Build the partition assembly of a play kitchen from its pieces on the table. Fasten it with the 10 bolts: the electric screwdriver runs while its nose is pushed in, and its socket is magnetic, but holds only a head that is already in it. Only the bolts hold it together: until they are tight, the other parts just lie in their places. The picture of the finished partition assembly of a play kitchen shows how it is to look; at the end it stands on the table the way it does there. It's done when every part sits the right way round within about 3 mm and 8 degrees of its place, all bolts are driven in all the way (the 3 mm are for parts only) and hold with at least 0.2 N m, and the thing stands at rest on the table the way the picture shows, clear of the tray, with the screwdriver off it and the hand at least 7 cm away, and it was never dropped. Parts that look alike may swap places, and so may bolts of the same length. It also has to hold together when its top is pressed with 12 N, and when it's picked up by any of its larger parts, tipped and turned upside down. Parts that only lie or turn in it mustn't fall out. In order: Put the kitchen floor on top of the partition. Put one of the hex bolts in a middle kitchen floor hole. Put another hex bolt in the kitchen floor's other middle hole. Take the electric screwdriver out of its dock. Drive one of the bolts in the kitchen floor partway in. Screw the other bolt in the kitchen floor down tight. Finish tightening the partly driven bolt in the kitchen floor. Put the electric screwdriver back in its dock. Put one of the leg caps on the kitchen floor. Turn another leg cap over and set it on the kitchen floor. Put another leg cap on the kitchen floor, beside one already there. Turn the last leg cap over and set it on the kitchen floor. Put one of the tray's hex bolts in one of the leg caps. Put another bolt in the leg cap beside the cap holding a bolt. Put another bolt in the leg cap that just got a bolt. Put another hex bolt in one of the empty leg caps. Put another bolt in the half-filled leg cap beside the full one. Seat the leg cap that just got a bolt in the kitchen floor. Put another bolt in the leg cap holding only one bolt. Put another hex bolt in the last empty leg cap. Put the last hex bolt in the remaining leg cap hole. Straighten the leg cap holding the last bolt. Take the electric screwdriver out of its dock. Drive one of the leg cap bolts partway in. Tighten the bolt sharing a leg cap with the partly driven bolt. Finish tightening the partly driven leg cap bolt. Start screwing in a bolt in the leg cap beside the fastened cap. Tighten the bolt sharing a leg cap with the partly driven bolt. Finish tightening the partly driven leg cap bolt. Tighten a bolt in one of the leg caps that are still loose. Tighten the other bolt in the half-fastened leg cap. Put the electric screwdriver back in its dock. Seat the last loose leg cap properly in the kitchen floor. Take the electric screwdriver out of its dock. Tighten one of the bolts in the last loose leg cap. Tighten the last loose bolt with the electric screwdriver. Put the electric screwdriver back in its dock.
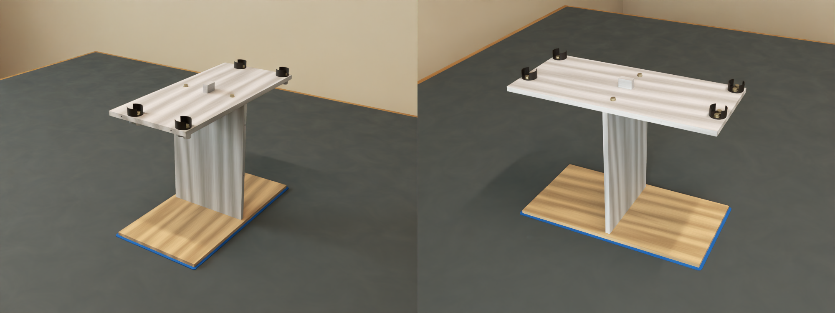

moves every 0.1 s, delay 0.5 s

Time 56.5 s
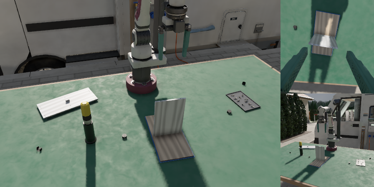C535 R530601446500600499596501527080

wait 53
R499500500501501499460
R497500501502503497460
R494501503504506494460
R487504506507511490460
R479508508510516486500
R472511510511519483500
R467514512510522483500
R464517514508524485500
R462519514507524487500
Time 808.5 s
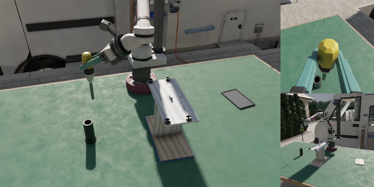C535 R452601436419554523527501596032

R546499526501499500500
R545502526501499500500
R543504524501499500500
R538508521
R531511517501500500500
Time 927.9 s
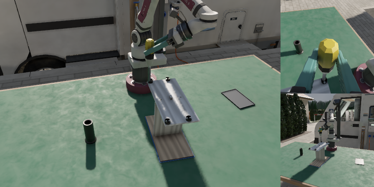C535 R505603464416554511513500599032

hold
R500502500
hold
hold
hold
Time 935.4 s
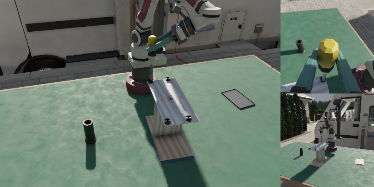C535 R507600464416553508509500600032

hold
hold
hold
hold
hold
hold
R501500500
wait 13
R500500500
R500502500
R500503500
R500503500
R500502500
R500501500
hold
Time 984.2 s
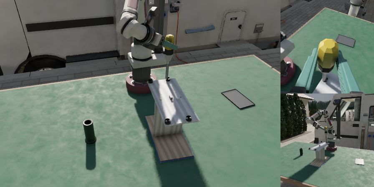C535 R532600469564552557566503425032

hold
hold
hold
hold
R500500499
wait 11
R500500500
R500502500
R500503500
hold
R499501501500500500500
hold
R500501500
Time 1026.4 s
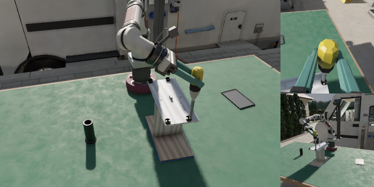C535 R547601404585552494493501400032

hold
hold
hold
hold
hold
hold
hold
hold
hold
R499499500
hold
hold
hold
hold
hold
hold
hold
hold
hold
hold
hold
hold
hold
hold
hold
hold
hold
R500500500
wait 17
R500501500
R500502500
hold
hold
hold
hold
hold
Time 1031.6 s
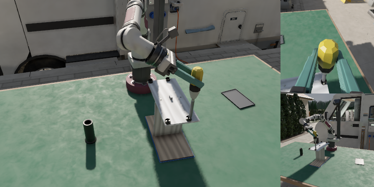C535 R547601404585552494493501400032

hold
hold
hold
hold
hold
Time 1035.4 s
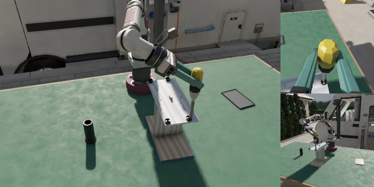C535 R547601404585552495493501400032

hold
R500504500
hold
hold
hold
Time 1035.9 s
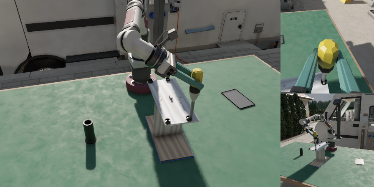C535 R547602404586552494493500400032

R500504500
hold
hold
hold
hold
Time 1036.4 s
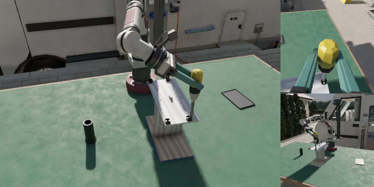C535 R547603404586551494493501400032

hold
hold
hold
hold
hold
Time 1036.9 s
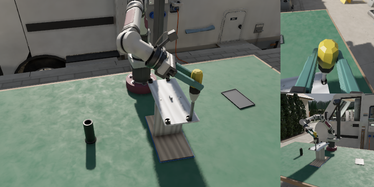C535 R547603404586551494493500400032

hold
hold
hold
hold
hold
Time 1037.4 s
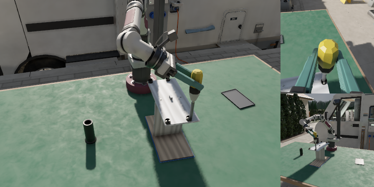C535 R547603404586551494493500400032

hold
hold
R500503499
R499503499
hold
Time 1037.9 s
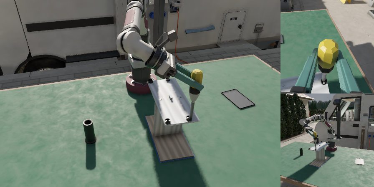C535 R547603404586551494493501400032

hold
hold
hold
hold
R500503500
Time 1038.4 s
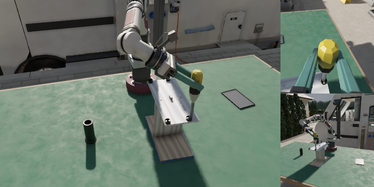C535 R547603404586551495493501400032

hold
hold
hold
hold
hold
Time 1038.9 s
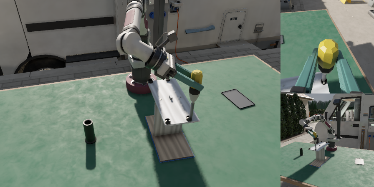C535 R547603404586551495493501400032

hold
R500503500
hold
hold
hold
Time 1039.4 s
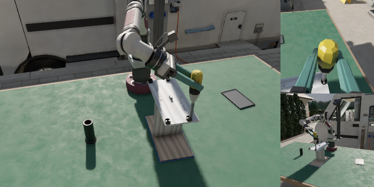C535 R547603404586551495493501400032

hold
R499503500
hold
hold
hold
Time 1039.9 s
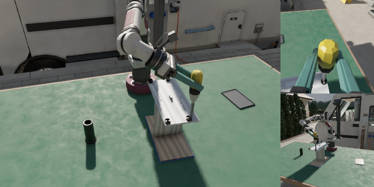C535 R547604404586552495494501400032

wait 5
R499504500
hold
hold
R500503500
R500501500500499501500
R500499500500497501500
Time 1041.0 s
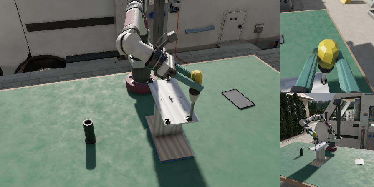C535 R547604404586551495493501400032

R500498500500497501500
R500497500500498501500
R500496500
R500495500
R500495500
hold
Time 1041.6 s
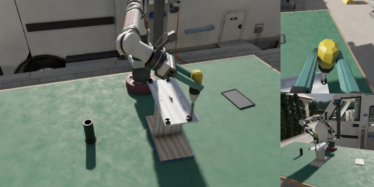C535 R547603404586551497496501400032

hold
hold
hold
hold
hold
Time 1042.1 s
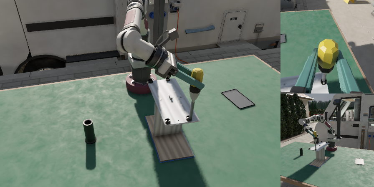C535 R547602404585552498497501400032

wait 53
R499499500
R499498500
R498497500
R496496500
R495497500
R495498500
R496499500
hold
hold
hold
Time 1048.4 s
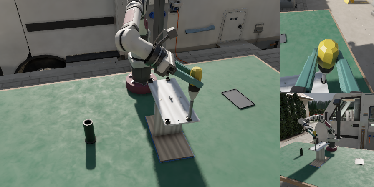C535 R546601404585552498497501400032

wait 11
R499500500500499500500
hold
R500499500500499500500
hold
hold
hold
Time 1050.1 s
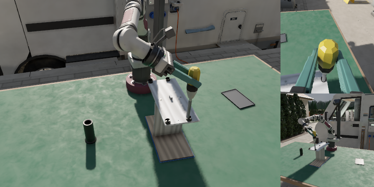C535 R545600404585552498497501400032

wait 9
R500500501
hold
R500500500
hold
hold
hold
hold
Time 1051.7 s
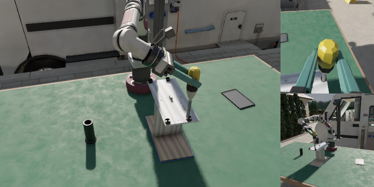C535 R545601405585552499498501400032

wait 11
R500500499
hold
R500499500
hold
hold
hold
hold
hold
hold
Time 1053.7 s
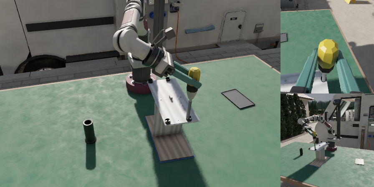C535 R545601404585552499498501400032

hold
hold
hold
hold
R500501500
R500503500
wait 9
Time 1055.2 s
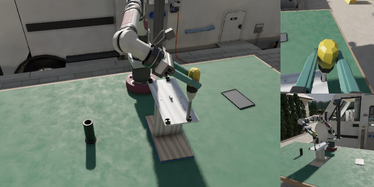C535 R545601404585552499499501400032

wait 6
R500501501
R501502502499500501500
R502502504498500502500
R503501506496500502500
R504502507496500503500
R504502507496500503500
R504502507495500503500
R504501507495500503500
R503501506496499502500
R502500505497499501500
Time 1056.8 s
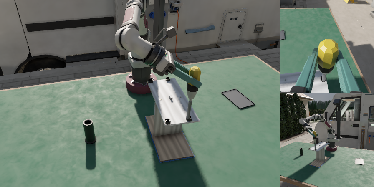C535 R546602406584554496498495400032

R502499503498500501500
R501499502
hold
hold
R500499500501500500500
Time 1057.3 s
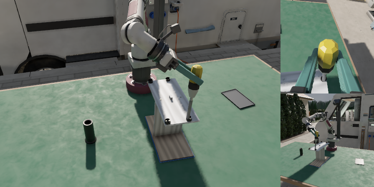C535 R547602409581557491499486401032

hold
hold
hold
hold
hold
hold
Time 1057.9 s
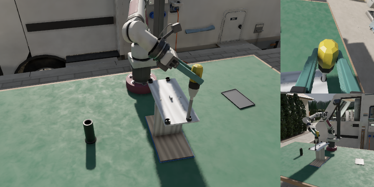C535 R548602410581558490499485401032

hold
hold
hold
hold
hold
hold
R500500501
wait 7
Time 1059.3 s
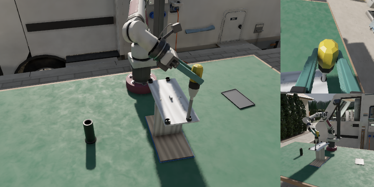C535 R548602410581558490499484401032

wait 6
R500500501
R500502501
R500503501
R500504501
R500504501
hold
R500503500
R500504500
hold
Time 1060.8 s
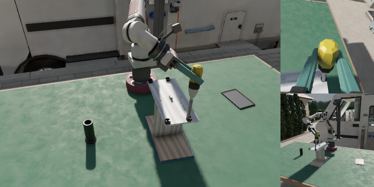C535 R548603410581558489498484401032

hold
R500504501
hold
hold
hold
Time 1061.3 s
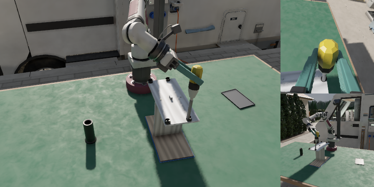C535 R548603410581558489498484401032

hold
hold
hold
hold
hold
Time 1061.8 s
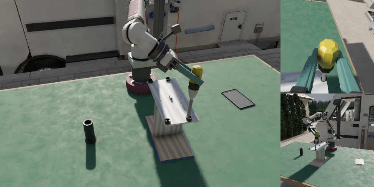C535 R548603410581557489499483401032

hold
hold
hold
hold
hold
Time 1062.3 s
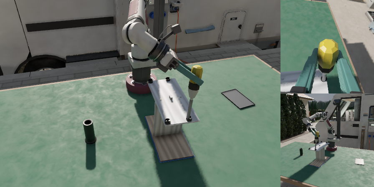C535 R548603410581558489499483401032

hold
hold
hold
hold
hold
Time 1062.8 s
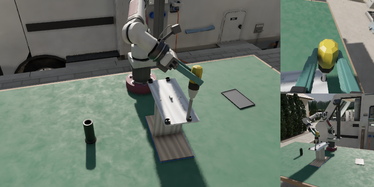C535 R548603410581558489499483401032

hold
hold
hold
R501504501
hold
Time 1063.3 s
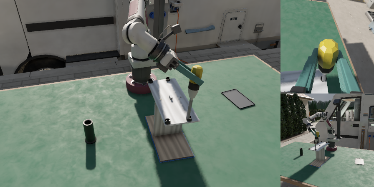C535 R548603410581558489499483401032

R500504501
hold
R500504500
hold
hold
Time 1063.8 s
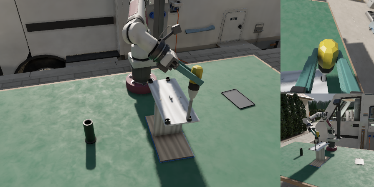C535 R548604410581558489499483401032

R500504501
hold
hold
R500504501
hold
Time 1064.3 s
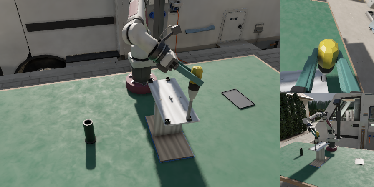C535 R548604410581558489499483401032

hold
R501504501
hold
R500504501
hold
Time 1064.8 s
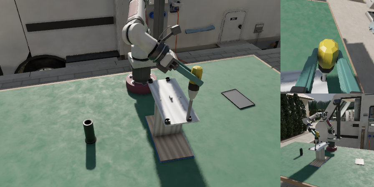C535 R548604410581557489499483401032

hold
hold
hold
hold
hold
